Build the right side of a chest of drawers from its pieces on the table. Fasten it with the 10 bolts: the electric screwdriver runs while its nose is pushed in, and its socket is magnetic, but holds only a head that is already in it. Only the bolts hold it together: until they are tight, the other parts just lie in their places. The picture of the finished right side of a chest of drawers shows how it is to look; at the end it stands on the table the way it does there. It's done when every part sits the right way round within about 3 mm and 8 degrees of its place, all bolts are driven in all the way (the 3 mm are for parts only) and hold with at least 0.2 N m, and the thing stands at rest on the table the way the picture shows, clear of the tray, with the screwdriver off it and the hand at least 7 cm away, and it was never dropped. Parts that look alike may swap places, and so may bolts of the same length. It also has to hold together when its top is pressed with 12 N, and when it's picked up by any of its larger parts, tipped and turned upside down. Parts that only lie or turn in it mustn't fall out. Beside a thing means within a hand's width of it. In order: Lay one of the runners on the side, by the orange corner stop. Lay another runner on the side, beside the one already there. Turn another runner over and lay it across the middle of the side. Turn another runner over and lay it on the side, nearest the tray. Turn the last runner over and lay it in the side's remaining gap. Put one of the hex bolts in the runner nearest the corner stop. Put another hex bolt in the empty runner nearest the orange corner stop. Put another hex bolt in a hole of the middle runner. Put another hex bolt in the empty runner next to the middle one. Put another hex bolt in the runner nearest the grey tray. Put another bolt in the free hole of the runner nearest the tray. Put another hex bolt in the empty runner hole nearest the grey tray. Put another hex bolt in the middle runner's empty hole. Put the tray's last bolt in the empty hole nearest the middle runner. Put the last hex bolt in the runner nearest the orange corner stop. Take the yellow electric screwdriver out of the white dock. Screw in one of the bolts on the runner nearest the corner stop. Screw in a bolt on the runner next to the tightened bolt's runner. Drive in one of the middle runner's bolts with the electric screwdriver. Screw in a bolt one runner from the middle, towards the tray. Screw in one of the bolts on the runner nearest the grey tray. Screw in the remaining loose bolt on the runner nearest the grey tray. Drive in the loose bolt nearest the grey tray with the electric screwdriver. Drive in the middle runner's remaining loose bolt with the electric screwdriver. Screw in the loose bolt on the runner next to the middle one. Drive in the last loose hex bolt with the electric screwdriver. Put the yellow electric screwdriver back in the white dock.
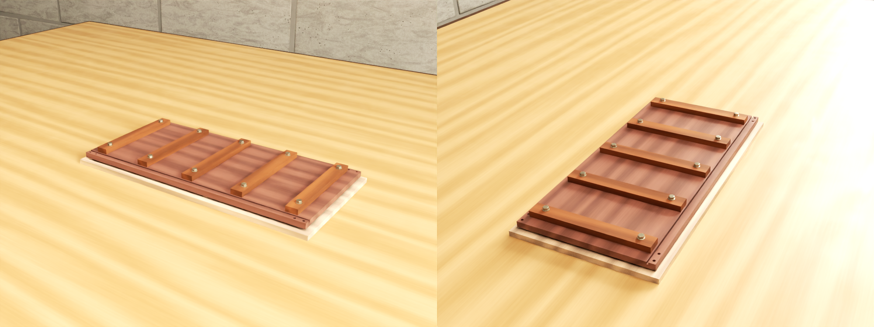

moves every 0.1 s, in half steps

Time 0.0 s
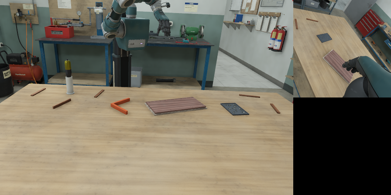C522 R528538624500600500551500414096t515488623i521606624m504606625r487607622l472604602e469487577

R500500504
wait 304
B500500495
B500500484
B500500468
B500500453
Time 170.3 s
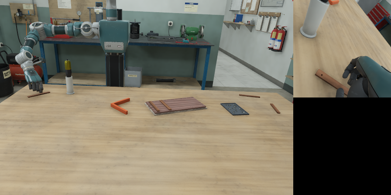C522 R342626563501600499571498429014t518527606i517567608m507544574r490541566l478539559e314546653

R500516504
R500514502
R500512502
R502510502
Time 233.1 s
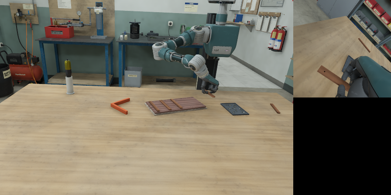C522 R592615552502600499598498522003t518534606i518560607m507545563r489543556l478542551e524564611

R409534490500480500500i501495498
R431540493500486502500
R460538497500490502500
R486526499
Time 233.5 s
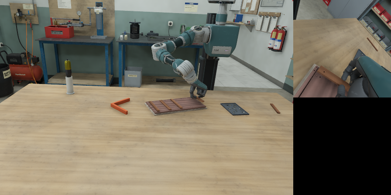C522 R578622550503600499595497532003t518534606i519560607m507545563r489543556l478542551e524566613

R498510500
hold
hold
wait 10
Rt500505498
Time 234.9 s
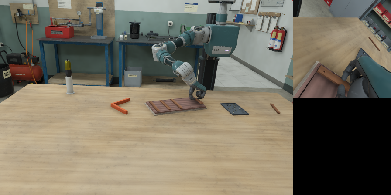C522 R577624550503600499594498533003t518534606i519560607m507545563r489543556l478542551e524567613

hold
hold
hold
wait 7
Rt501505498
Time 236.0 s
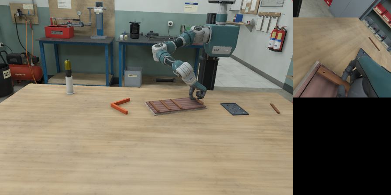C522 R577624550503600499594498533003t517534606i519560607m507545563r489543556l478542551e524567613

hold
Ri501495497
hold
hold
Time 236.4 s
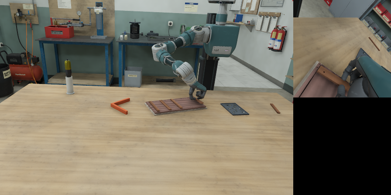C522 R577624550503600499594498533003t518534606i519560607m507545563r489543556l478542551e524567613

hold
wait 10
Re500494498
R502500502
R502502500502500500500
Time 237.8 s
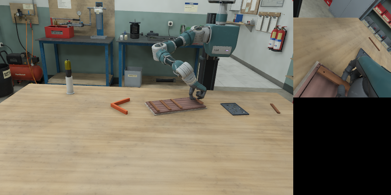C522 R577624550503600499594498533003t518534606i519560607m507545563r489543556l478542551e524566613

R502504500
R504502498504500502500
R504502500
R504502500502500502500
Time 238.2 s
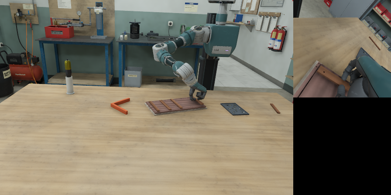C522 R577625549502600502594497533003t518534606i519560607m507545563r489543556l478542551e525566611

R502502502502498500500
R502500500502498500500
R504500500502500502500
R504502502502500502500
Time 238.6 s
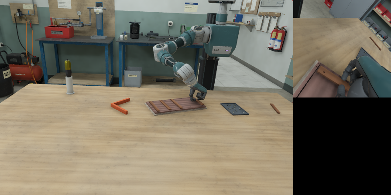C522 R578625549502600503594497533003t518534606i519560607m507545563r489543556l478542551e526567610

R504502502504500502500
R502502502
hold
hold
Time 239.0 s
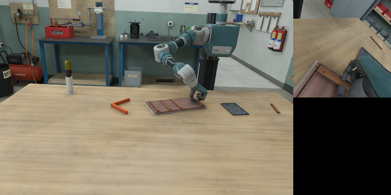C522 R578626549501600505594497533003t518534606i519560607m507545563r489543556l478542551e527567609

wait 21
R502500504
R502500502
R502500502
R502502502
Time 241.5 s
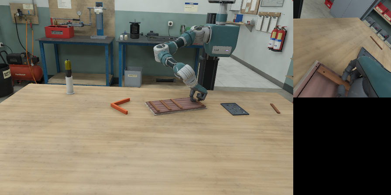C522 R578626549501600505594497533003t518534606i519560607m507545563r489543556l478542551e527567609

R502502502
R502502502t501504499
Rt500502499i500498499
Rt499500500i500501500
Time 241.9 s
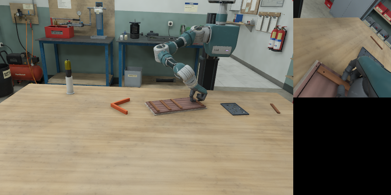C522 R578627549501600505594497533003t518534606i519560607m507545563r489543556l478542551e527567609

Rt500499500
Rt500498500i500502500
Rt500497501i500502500
Rt500496500i500504500
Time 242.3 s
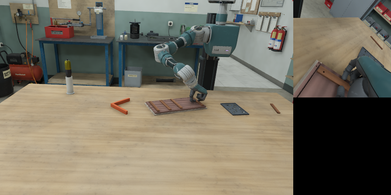C522 R578627549501600505594497533007t518531606i519562607m507545563r489543556l478542551e527567609

Rt500495500i499504500m500499505r500499502l500499503
Rt500496501i499504500m500500506r500498506
Rt500498500m500500506r500499504l501498506
Rm500500506r500499503
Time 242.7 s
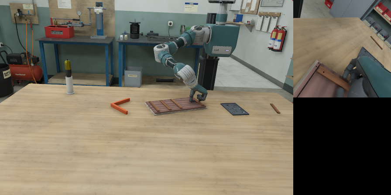C522 R578627549501600505594497533013t518528606i518566607m507544569r490541561l478540556e527567609

Rt499499500m500499505r501498503l500500503
Rr501498504l500500502
Rm500500502l500500502
Rr500500502
Rr499501502
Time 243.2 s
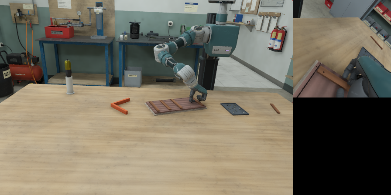C522 R578627549501600505594497533013t517527606i518567607m507544574r490540566l478539559e527567609

hold
Rr500501501
hold
hold
Rt501500501
hold
hold
hold
hold
hold
hold
hold
hold
Rt500500499
hold
hold
hold
hold
hold
Rt500500501
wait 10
Rt500499500
hold
hold
hold
hold
hold
Rt499500500
hold
hold
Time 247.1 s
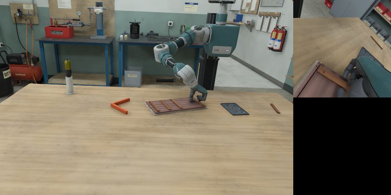C522 R578626549501600505594497533013t517527607i518567607m507544574r490540566l478540559e527567609

hold
hold
hold
hold
Rt501500500
hold
hold
hold
hold
Rt500499501
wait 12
Rt499500500
hold
hold
hold
hold
hold
hold
Rt500499500
hold
hold
hold
hold
hold
Rt501500500
hold
hold
hold
hold
hold
hold
R500498502
R500486502
R500468502
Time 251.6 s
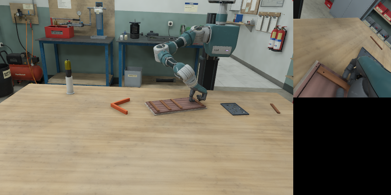C522 R578625549501600505594497533013t518527606i518567607m507544574r490540566l478540559e527567610

R500446502
R500430502t499500500
R500422502
R502422500e492470497
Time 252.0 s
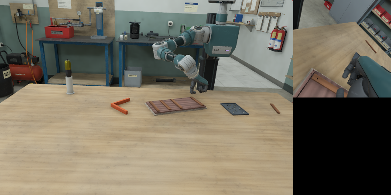C522 R577611549501600505594497533013t517527606i518567607m507544574r490540566l478540559e525563610

R504434500
R504454502
R502476502
R502490502
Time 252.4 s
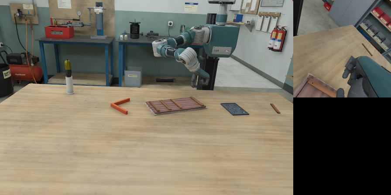C522 R578603549501600505594497533013t517527606i518567607m507544574r490540566l478540559e524559609

hold
hold
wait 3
B500506500
B500520501
